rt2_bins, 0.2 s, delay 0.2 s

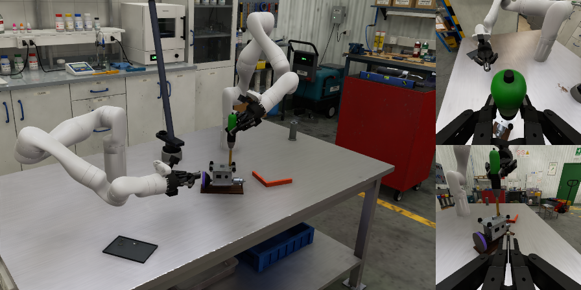R 452 -201 137, 0 100 -9, 100 0 0, 2. L 407 22 270, -21 -81 -56, -97 25 0, 34. Camera 1560 -1043 804, -71 61 -36, 64 77 4

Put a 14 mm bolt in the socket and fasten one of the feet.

0 128 128 128 128 128 128 255 128 127 137 128 128 128 254
